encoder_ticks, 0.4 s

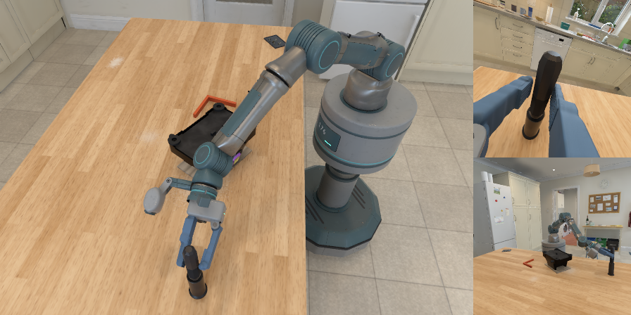R joints -17 60 67 108 36 54, 834 395 162, 56 75 -34, 80 -59 0, 35. Torso joints 106. Base. Camera 847 727 858, -26 -62 -74, -92 38 0
1850,2726,2812,3276,2454,2662,35,106,0,0,2048

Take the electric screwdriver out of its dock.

1848,2724,2815,3280,2452,2659,35,106,0,0,2048
